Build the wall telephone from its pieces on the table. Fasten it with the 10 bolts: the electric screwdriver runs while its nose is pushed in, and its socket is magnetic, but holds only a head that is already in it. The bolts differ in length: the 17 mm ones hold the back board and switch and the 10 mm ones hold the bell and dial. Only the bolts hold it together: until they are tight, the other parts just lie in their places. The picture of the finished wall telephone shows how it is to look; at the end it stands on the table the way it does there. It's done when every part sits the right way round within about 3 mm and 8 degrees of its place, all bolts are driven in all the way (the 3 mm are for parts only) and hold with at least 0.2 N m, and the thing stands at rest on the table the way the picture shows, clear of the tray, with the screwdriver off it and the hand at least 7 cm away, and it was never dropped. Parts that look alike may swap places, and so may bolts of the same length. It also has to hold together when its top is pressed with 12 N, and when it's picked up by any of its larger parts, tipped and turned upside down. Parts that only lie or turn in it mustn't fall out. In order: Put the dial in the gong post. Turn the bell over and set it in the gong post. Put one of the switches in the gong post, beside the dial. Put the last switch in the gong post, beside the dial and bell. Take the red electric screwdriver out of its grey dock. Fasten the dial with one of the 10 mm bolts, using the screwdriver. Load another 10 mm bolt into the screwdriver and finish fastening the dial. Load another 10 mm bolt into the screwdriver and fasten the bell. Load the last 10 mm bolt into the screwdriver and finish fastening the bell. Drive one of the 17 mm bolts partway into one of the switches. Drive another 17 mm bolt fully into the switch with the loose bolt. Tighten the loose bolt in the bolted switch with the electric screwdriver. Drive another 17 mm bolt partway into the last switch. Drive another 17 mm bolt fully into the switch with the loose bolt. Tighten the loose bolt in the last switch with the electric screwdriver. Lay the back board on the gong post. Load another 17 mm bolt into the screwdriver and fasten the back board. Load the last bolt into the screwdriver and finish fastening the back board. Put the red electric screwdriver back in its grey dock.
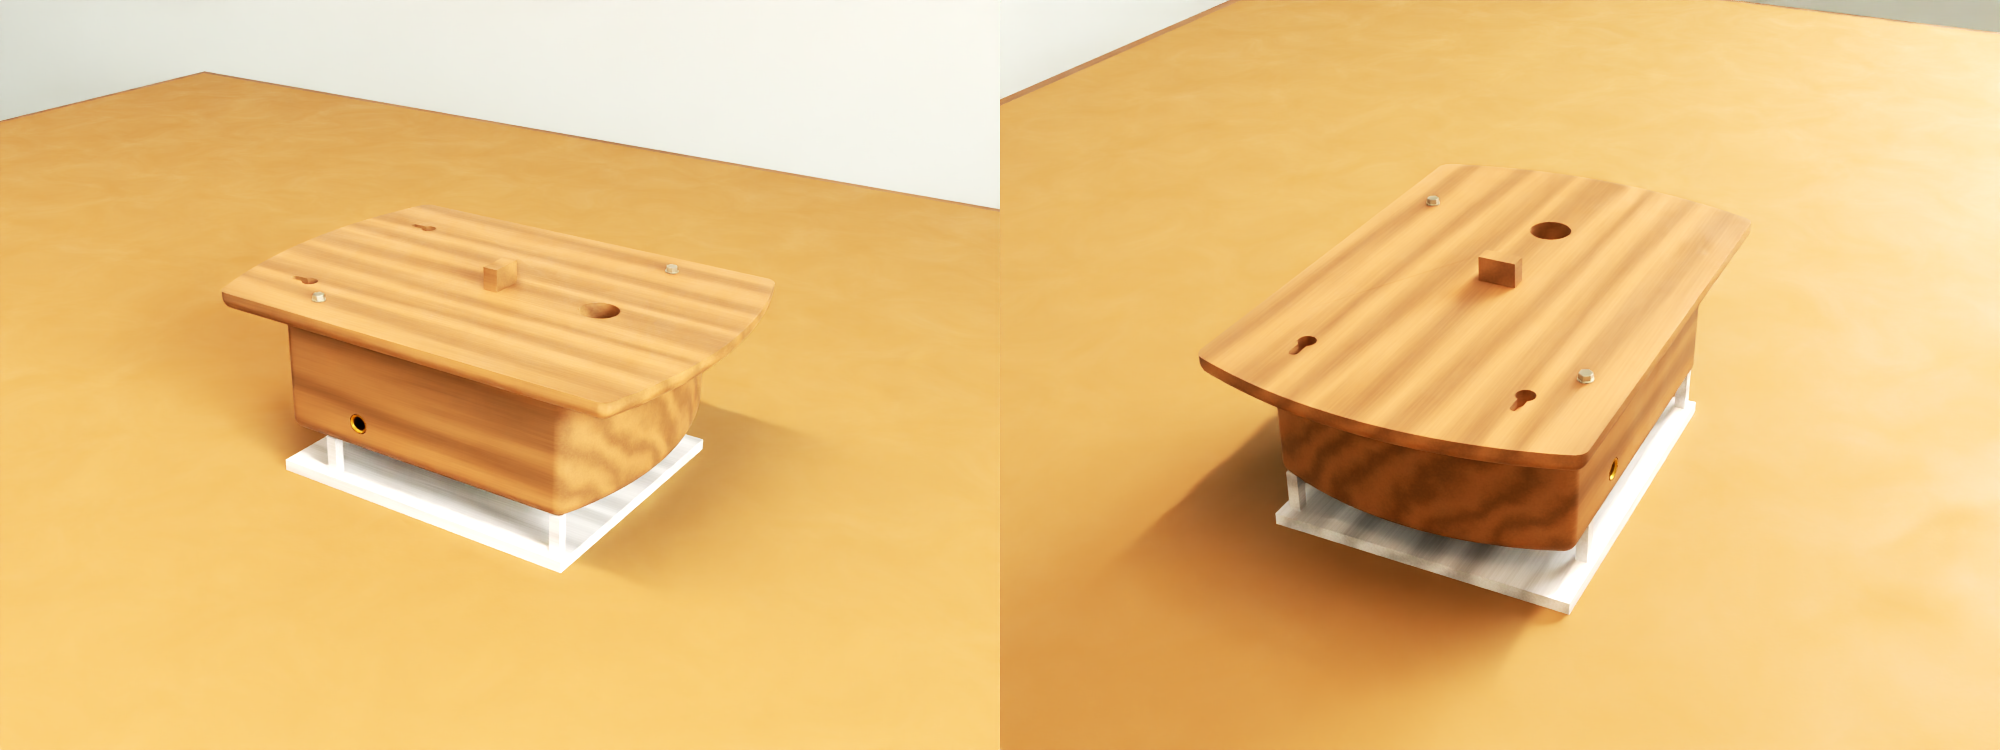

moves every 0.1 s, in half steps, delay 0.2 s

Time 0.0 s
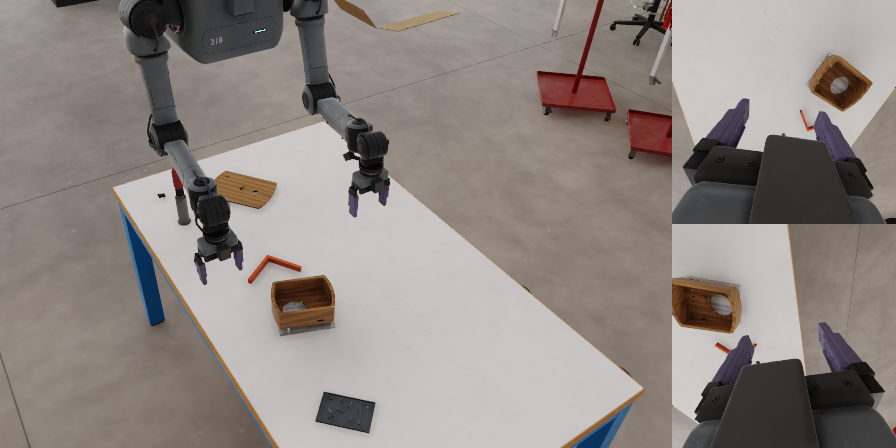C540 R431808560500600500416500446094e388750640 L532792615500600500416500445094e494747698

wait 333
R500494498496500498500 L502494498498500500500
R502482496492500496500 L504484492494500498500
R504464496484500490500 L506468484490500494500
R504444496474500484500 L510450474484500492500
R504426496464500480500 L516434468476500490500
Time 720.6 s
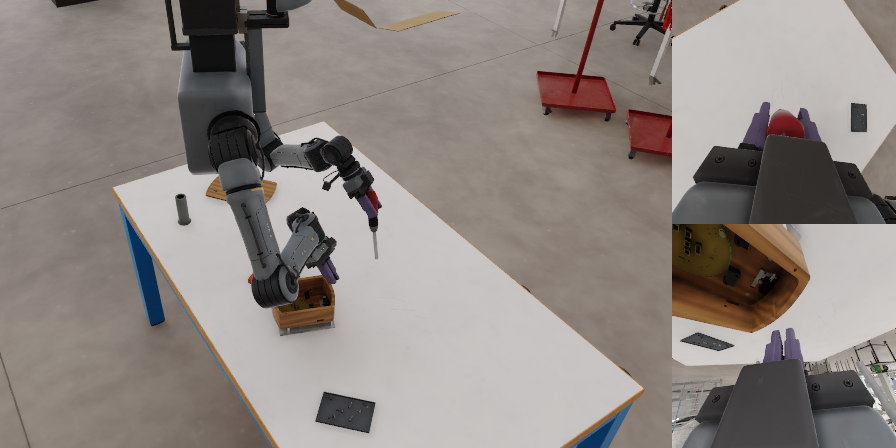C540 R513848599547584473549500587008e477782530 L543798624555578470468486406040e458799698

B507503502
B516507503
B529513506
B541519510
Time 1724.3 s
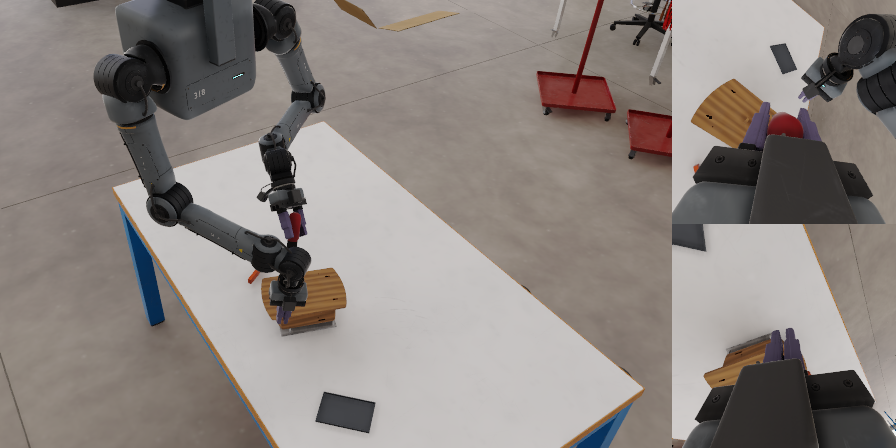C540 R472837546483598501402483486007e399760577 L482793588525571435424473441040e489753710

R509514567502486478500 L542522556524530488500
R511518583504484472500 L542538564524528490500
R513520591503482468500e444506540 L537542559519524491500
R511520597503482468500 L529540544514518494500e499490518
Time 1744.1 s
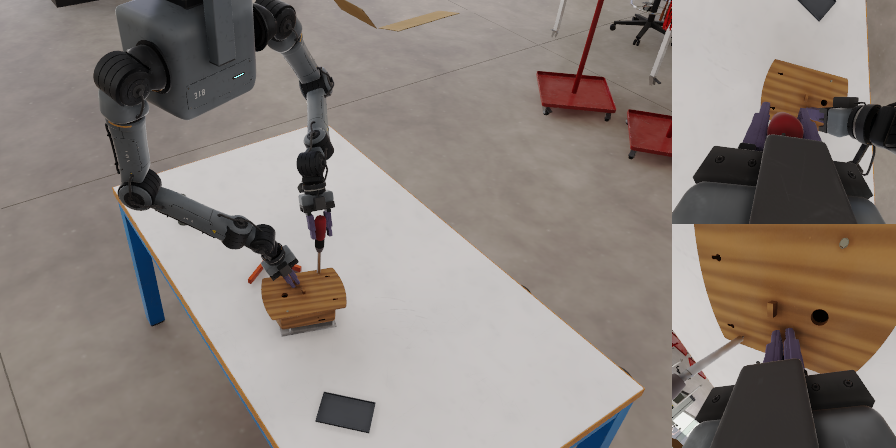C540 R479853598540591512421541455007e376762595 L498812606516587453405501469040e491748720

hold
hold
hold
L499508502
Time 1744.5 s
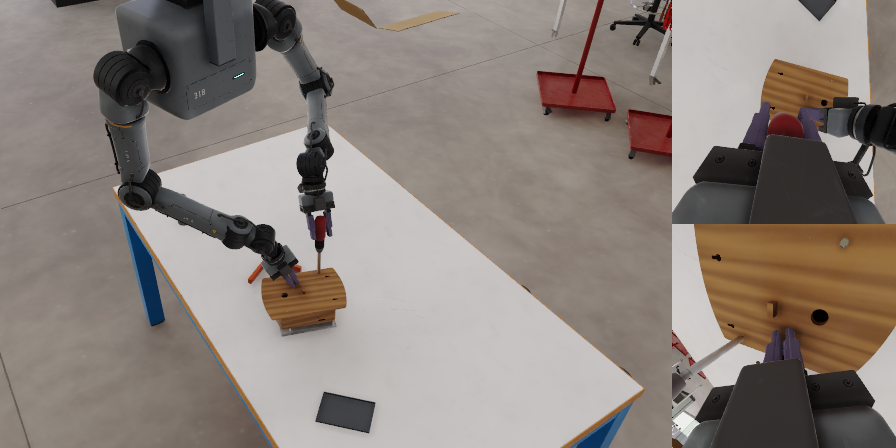C540 R479853598540591512421541455007e376762595 L498812606516587454405501469040e491748720

hold
L501508502
hold
L501510502
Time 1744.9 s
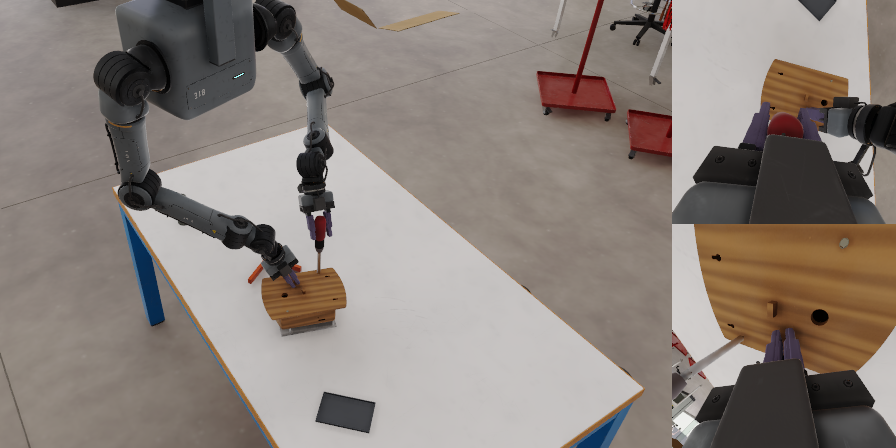C540 R479853598540591512421541455007e376762595 L498812606516587453405501469040e491748720

hold
hold
L499510502
hold
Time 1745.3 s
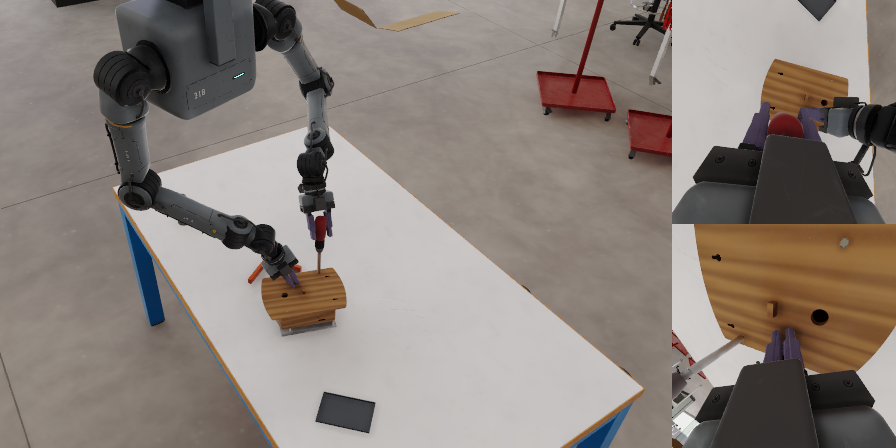C540 R479853598540591512421541455007e376762595 L498812607516587453405501469040e491748720

hold
hold
hold
hold
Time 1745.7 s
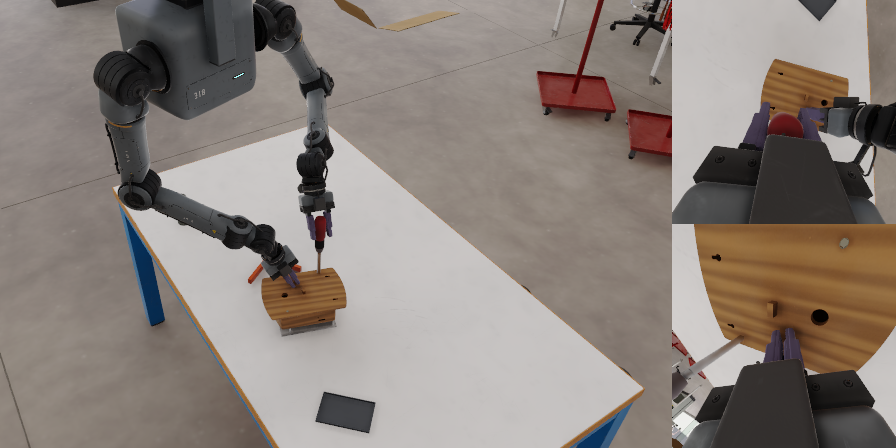C540 R479853598540591512421541455007e376762595 L498812606516587453405501469040e491748720

hold
hold
hold
hold
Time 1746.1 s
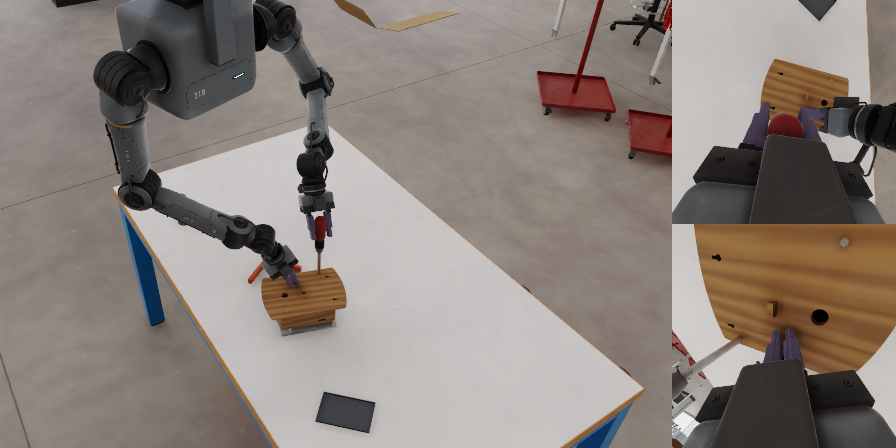C540 R479853598540591512421541455007e376762595 L498812606516587453405501469040e491748720

hold
L500510500
hold
L501508502
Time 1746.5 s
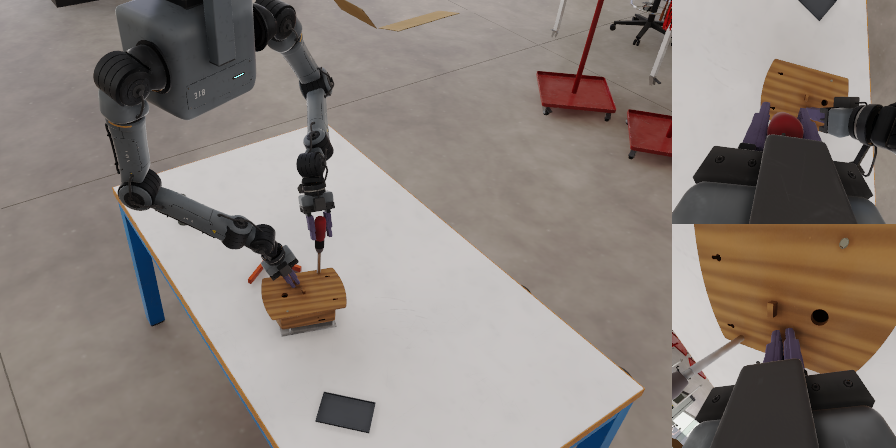C540 R479853598540591512421541455007e376762595 L498813606516587453405501469040e491748720

hold
L501510502
hold
hold
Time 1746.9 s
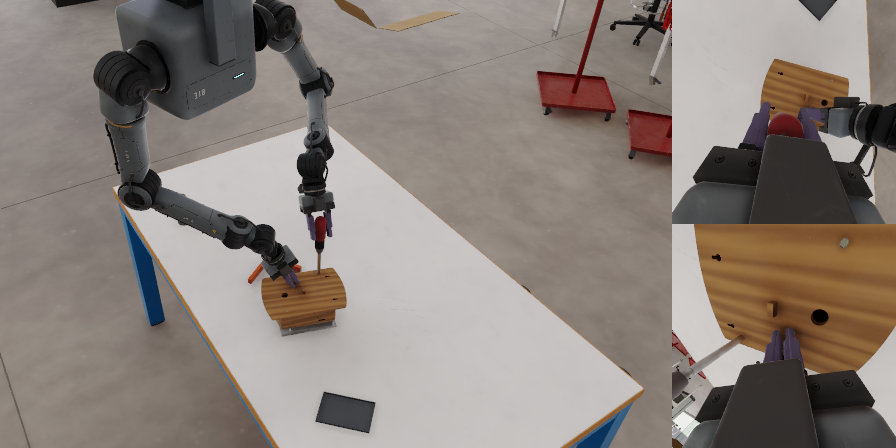C540 R479853598540591512421541455007e376762595 L498813606516587453405501469040e491748720

hold
hold
hold
hold
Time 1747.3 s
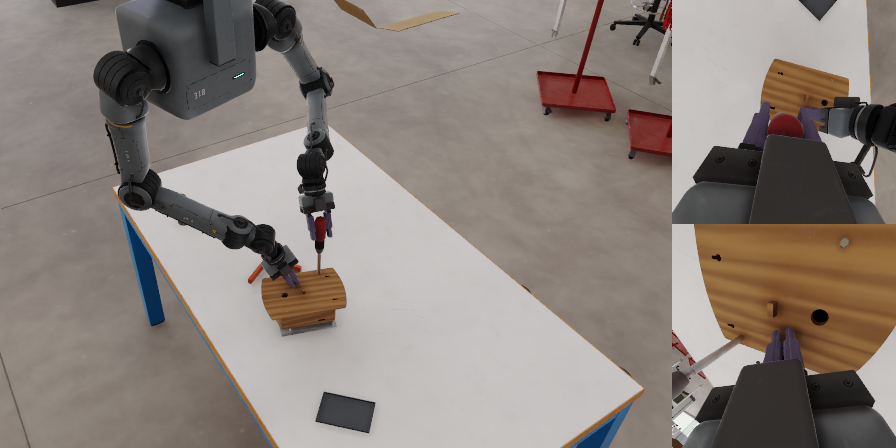C540 R479853598540591512421541455007e376762595 L498813606516587453405501469040e491748720

hold
hold
L499510502
L499508502
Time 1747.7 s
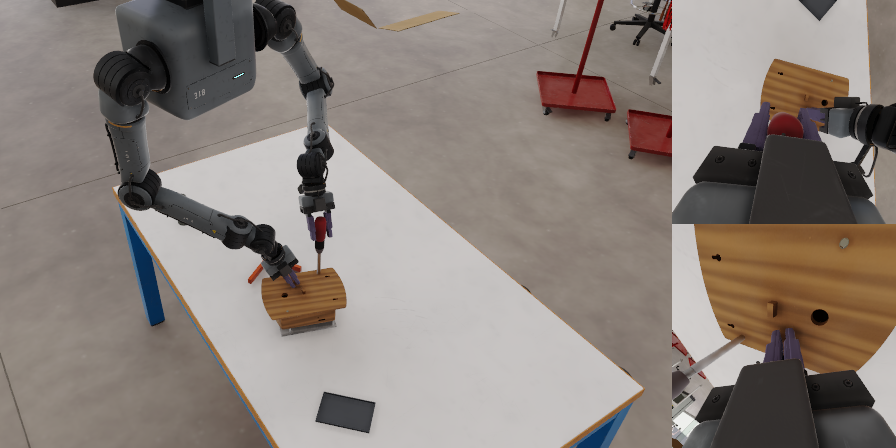C540 R479853598540591512421541455007e376762595 L499813606516587453405501468040e491748720

hold
hold
hold
hold
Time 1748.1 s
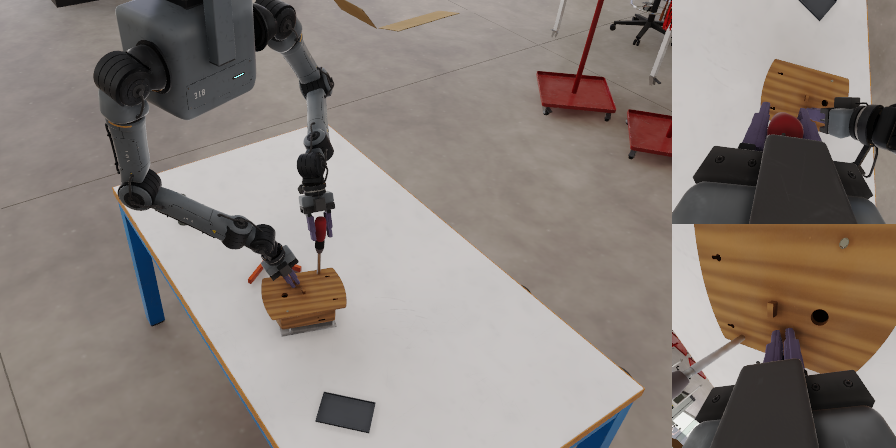C540 R479853598540591512421541455007e376762595 L498813606516587453405501469040e491748720

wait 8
L499506502
L499500502
L502496501500496500500
L501500502500486500500
L501498502501484498500
L501494502
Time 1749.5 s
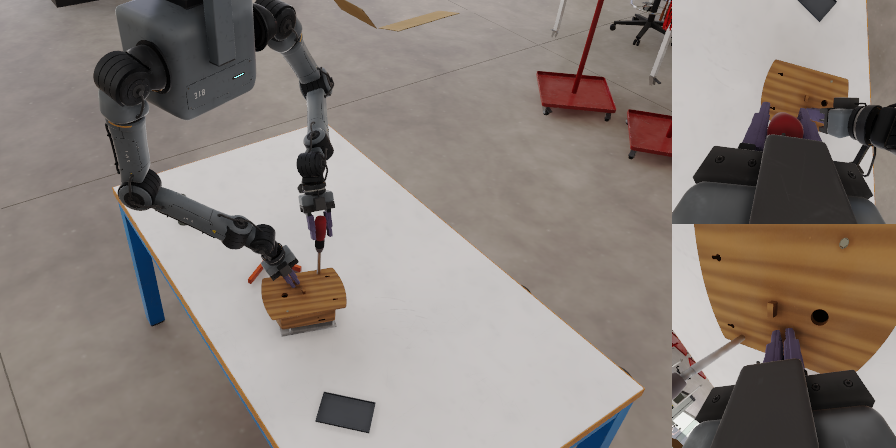C540 R479853598540591512421541455007e376762595 L499812606517587454406501466040e490748720

L502484501
L500468500
R499500498 L500460500
R499486498 L502456501
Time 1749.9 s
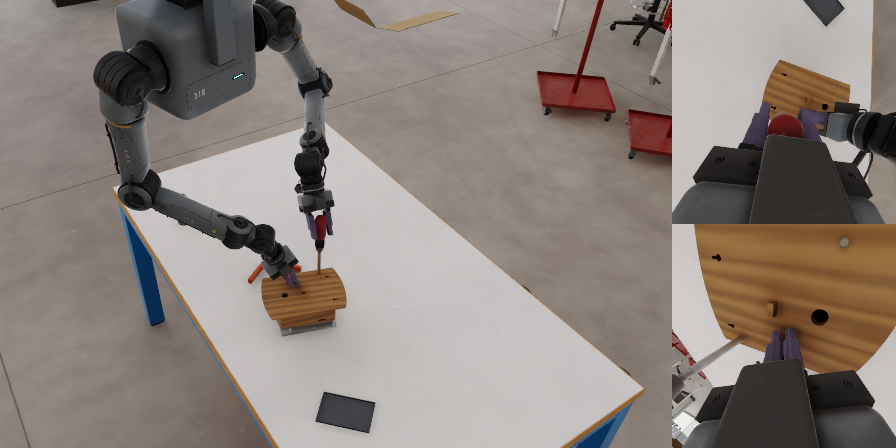C540 R479853598540591512421541455007e376762595 L499810607520587455408501461040e490748721

R499466498500500500515 L500462500
R500442500 L500482500
R502432501e477496500 L500496500
R500442500
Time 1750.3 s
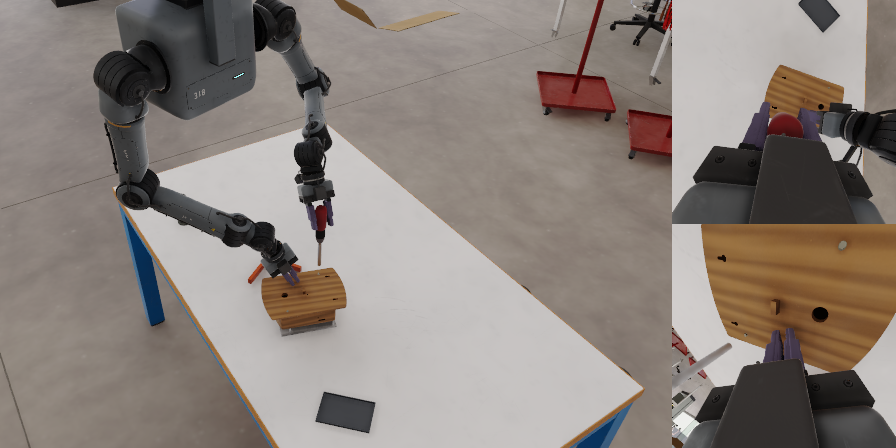C540 R479848598540591512421541455007e372762596 L499801607520587455408501461040e488749721

R500460500
R499482502
hold
hold
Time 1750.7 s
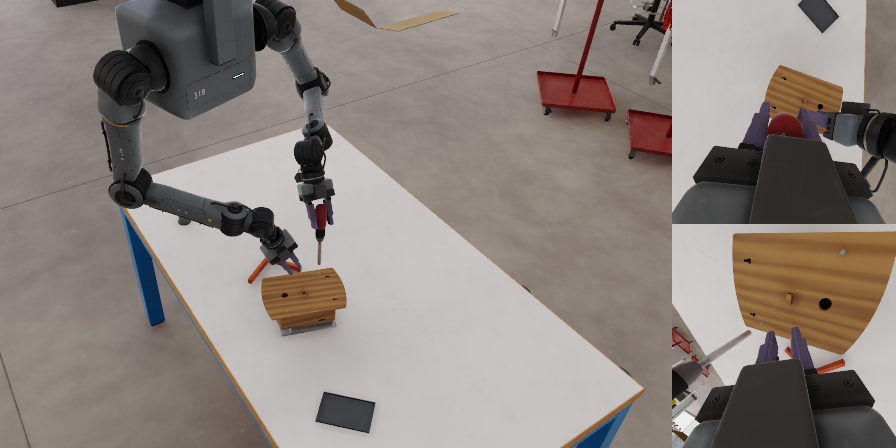C540 R479836598540591512421541455022e369761596 L499801607520587455408501461040e488748721

hold
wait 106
L500490500
L500482500
L500478500
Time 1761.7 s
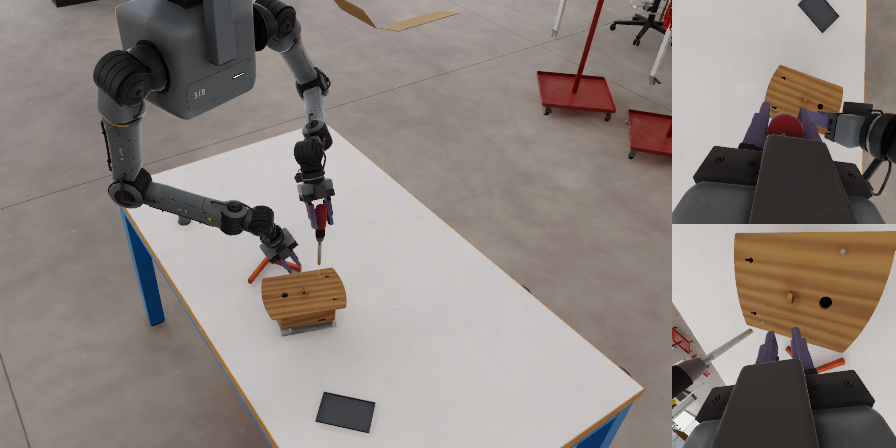C540 R479836598540591512421541455022e369761596 L499801607520587455408501461040e488748721

L500476500
L500482500
hold
hold
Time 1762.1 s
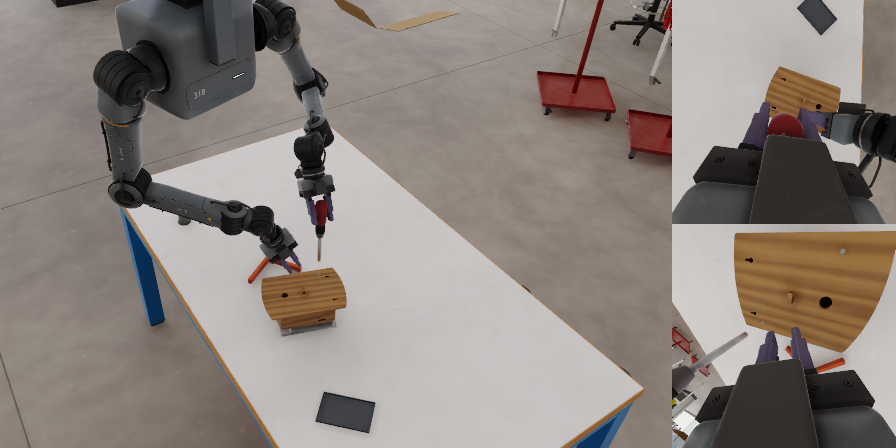C540 R479836598540591512421541455022e369761596 L499797607520587455408501461040e485750720

hold
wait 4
B495501503
B488502507
B480502511
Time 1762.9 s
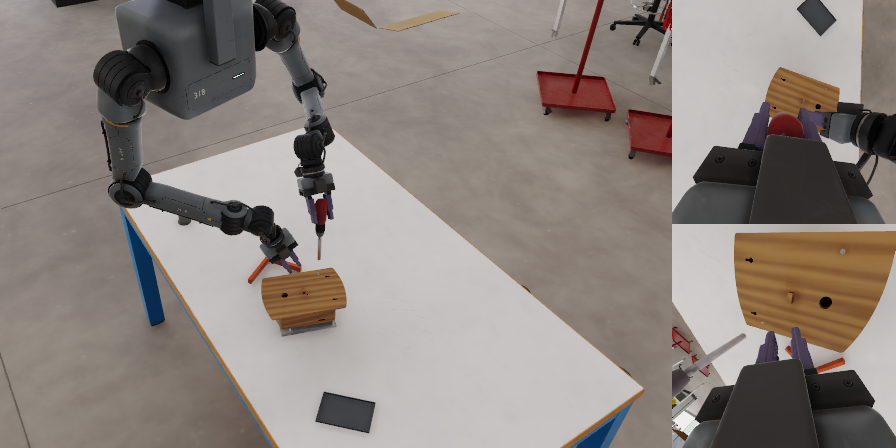C540 R479836598540591512421541454022e369761597 L499796607520587455408501461040e484750721

B472503515
B464504520
B458505524
R499500502 B452505527
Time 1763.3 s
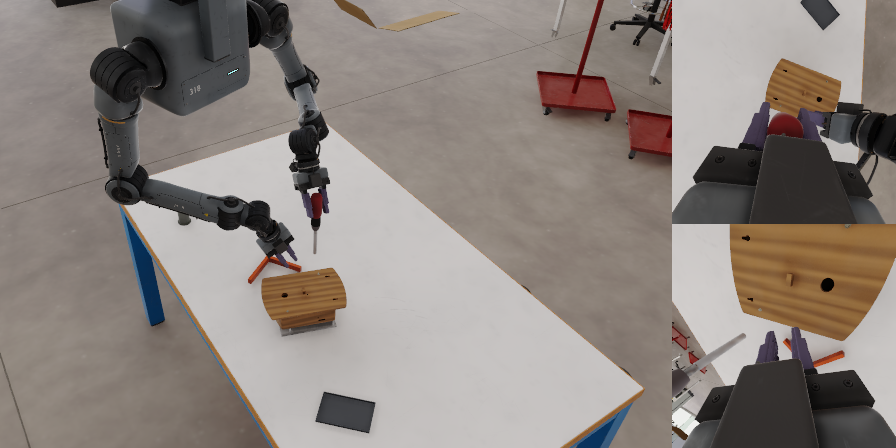C540 R473836608539591514423541451022e363761603 L493796617522587456409501458040e472750732

B446506530
B441506532
B438506534
B435506536
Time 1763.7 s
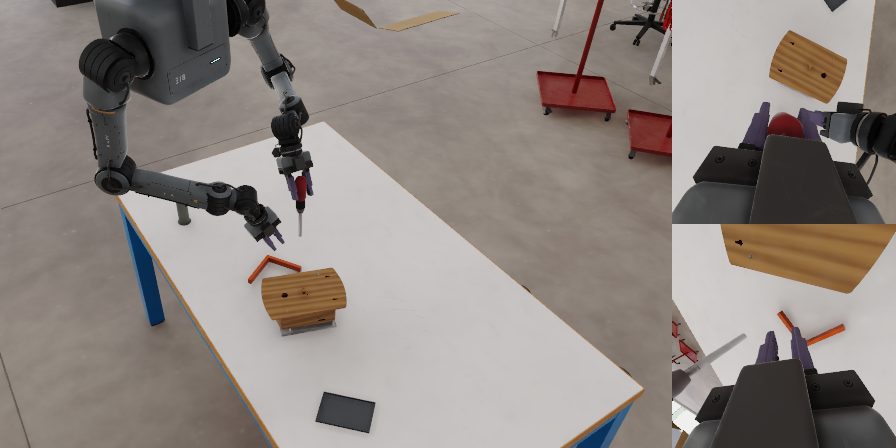C540 R460836629538591517427541445022e350761616 L479796641526587458413501450040e447750754

B433506538
B431507539
B431507538
B432507538
